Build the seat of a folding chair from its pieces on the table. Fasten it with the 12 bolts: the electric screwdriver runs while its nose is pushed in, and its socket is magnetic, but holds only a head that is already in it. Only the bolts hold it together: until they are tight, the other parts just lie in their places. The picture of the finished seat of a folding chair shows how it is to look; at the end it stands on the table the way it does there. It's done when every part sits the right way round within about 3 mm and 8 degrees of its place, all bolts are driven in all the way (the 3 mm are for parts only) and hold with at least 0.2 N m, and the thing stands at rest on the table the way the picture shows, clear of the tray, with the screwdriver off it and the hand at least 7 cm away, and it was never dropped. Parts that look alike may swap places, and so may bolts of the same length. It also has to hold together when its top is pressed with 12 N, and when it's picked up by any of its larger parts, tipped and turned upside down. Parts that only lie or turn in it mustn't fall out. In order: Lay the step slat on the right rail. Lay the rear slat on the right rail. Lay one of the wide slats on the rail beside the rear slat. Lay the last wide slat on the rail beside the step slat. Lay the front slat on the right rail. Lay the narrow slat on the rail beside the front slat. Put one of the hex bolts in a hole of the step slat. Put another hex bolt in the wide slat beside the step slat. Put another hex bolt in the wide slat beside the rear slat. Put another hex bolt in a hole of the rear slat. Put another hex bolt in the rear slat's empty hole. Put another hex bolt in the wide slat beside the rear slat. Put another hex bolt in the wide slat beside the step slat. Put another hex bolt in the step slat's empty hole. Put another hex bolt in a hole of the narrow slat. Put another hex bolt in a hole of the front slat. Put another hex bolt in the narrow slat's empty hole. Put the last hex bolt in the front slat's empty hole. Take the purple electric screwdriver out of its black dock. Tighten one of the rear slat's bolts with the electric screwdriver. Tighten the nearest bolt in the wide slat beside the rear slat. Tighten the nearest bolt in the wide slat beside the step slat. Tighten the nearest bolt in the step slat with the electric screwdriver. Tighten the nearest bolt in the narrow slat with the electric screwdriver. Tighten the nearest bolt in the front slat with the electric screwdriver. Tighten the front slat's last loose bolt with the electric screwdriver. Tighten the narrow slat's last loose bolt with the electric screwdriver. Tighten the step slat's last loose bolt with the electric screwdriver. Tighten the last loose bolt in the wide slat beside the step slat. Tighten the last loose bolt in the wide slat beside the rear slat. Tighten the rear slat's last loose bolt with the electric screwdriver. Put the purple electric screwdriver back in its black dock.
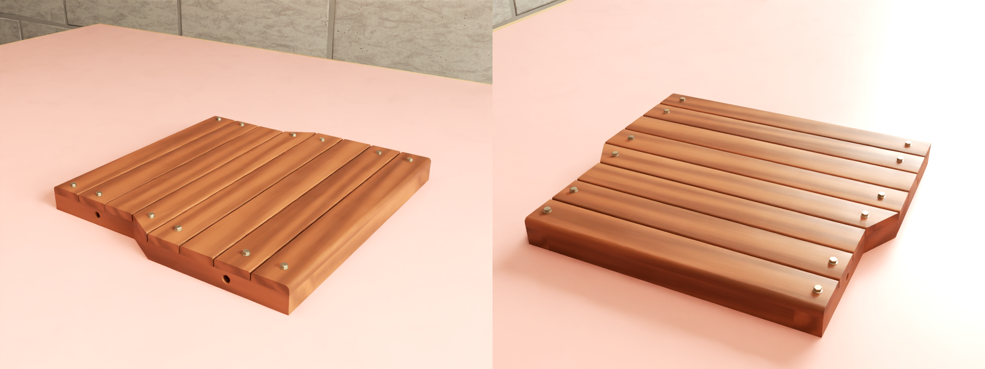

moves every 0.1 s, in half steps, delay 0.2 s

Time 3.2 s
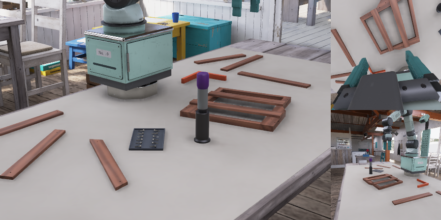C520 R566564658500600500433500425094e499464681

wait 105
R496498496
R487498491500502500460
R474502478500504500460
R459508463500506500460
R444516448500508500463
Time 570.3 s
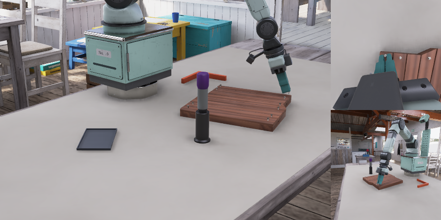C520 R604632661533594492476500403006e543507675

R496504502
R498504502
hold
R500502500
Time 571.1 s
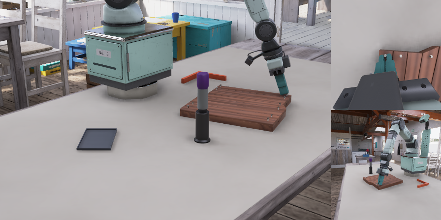C520 R603634661532594492476500403006e544508675

R500498500
hold
hold
hold
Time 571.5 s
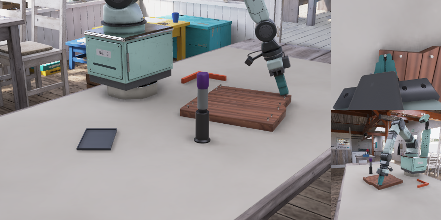C520 R603634661532594492476500403006e544508675

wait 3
R500502500
R500504500
R500504500
R500504500
R500504500
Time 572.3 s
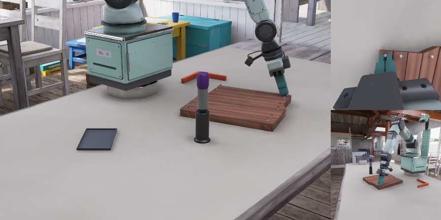C520 R603635661532594492476500403006e544509675

hold
hold
hold
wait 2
R500502500500500500514
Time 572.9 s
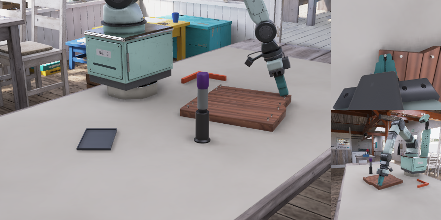C520 R603635661532594492476500403006e544509675

R500502500500500500507
hold
hold
hold
R502494500
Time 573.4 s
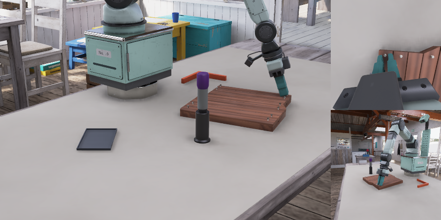C520 R603635661532594492476500403013e544509675

R502486498
R506476498
R508474497
R510476497
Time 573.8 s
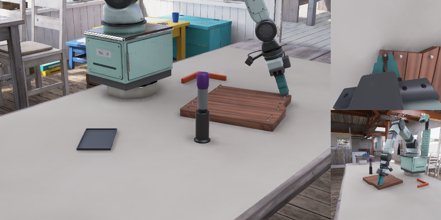C520 R603634661532594492476500403013e544508675

R508482497
hold
R502498500
hold
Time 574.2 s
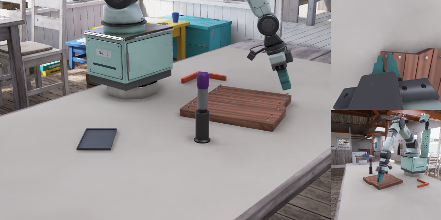C520 R605629660532594492476500403013e542505675

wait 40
R500496498
R498492496
R489482489500502500540
R476466478500502502540
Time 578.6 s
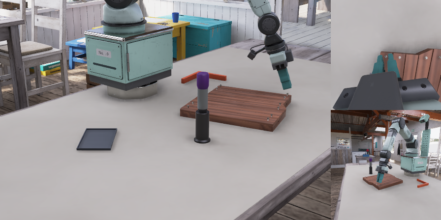C520 R605628660532594492476500403013e542505675

R463454463500502504540
R450446448500502506540
R441442438503502508540
R437440434503502508540
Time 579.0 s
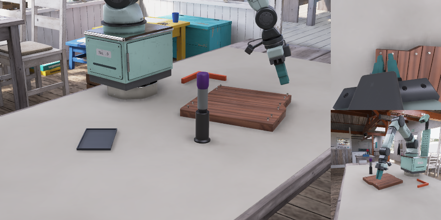C520 R601623657531595492475500403013e538499672

R435444437503502508534
R433444433503502508500
R433450435503502508500
R431452433503504508500
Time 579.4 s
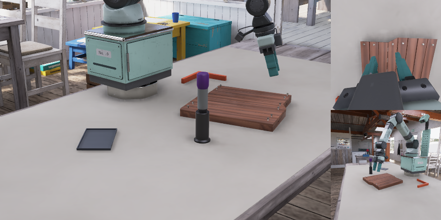C520 R587609642526596492473500404053e525488662

R431458435503504508500
R427458429503504510500
R427462431503502510500
R427464431503504510500
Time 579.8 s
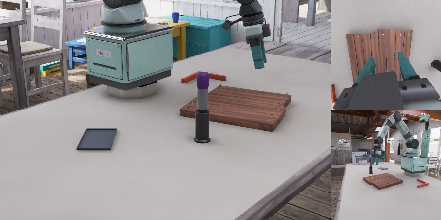C520 R573599628520598494471500404058e512481655

R427468433503504510500
R423470431503504510500
R421472432503504510500
R419478430505504510500
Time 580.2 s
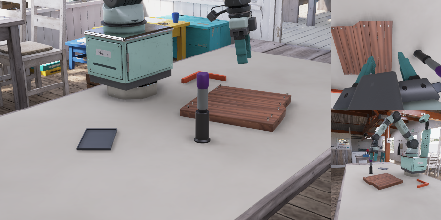C520 R559592615514599495469500405058e501477650

R419484428505502510500
R423492427503502510500
R429500429503504510500
R439508440503504508500
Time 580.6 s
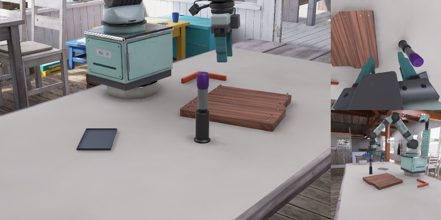C520 R540586598507600498466500406058e493476645

R455512457500502506500
R470512472500502504500
R485508487
hold
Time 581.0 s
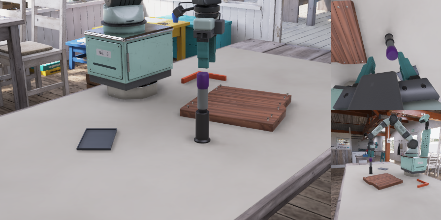C520 R528587586501600500464500407058e489480639

hold
hold
hold
hold
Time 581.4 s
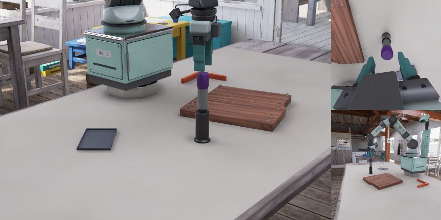C520 R525589584500600500464500407058e489481638

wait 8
R500502498
R500508498
R498518496
R498528496
R496540496500498500500
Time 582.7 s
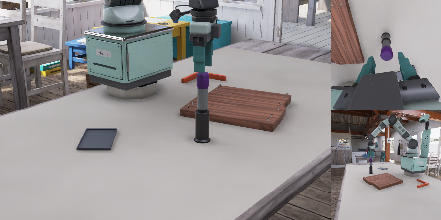C520 R525590583500600500464500407058e489481637

R498548498
R498552498
R500554498
R500552498
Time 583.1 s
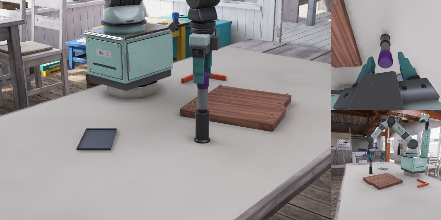C520 R525598583500600500465500407058e490485634

R500546500
R500536500
R500524500
R500514500
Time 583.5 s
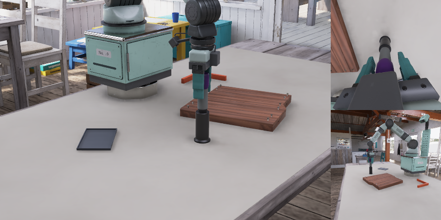C520 R525609582500600500465500406058e493491629

hold
hold
hold
hold
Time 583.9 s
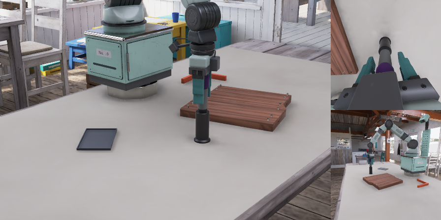C520 R525611582500600500465500406058e494493628

R500500500500500500460
R500500500500500500460
R500500500500500500460
hold
R500500500500500500460
R500500500500500500490
R500500500500500500490
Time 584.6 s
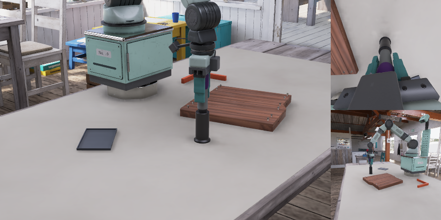C520 R525611582500600500465500406035e494493628

R500500500500500500490
R500498500
R500490500
R500476500
R500456498
R500438498
R500422500
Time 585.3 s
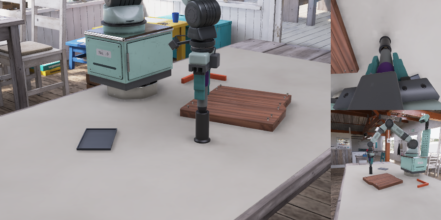C520 R525608582500600500465500407035e493491629

R502420500
R502426500
R500438500
R500456500
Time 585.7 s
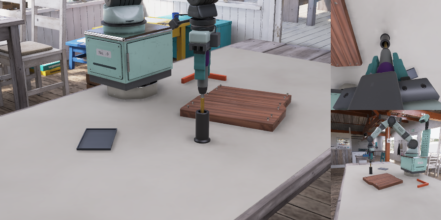C520 R525593582500600500465500406035e490484635

R500474500
R500490500
hold
hold
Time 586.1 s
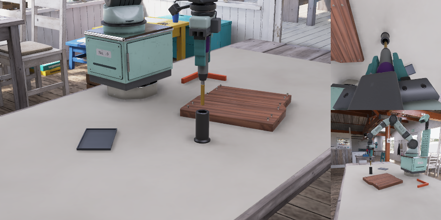C520 R525585582500600500465500406035e488480638

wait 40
R500496502
R501492508
R501488520500502500500
R503480540500504500500
R504476560500504500500
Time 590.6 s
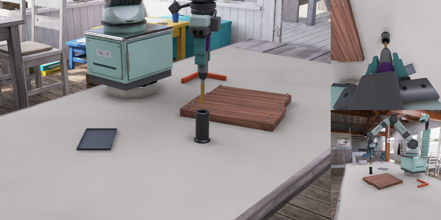C520 R525584584500600500464500407035e488479639

R504480576500504500500
R500488586500506500500
R494498589502506500500
R490508589502506502500
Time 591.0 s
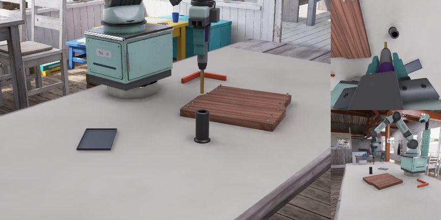C520 R525581597500600499461500408035e487473648

R490520587500506502500
R490532585500506500500
R488544579502506500500
R487550567502506500500
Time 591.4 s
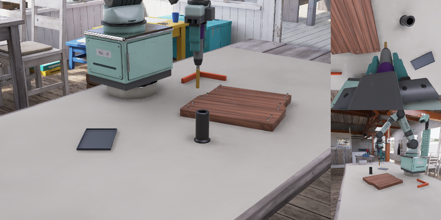C520 R523584616500600499457499410035e486467658

R488554555500504500500
R493546539500502500500
R496530524500502500500
R497516512
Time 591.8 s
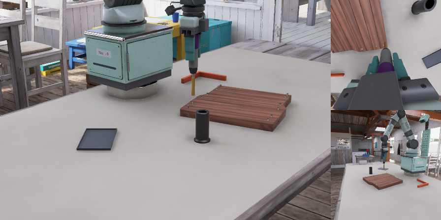C520 R521593628500600500454500411035e489467660

R500506504
hold
R500498500
hold
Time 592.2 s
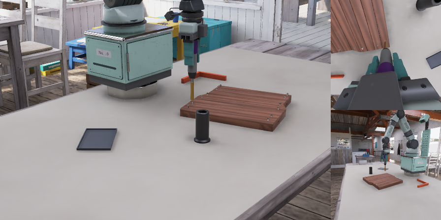C520 R520598632500600500453500412035e491468659

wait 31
R498502502
R490510507
R487516511
R487516509
R488514507
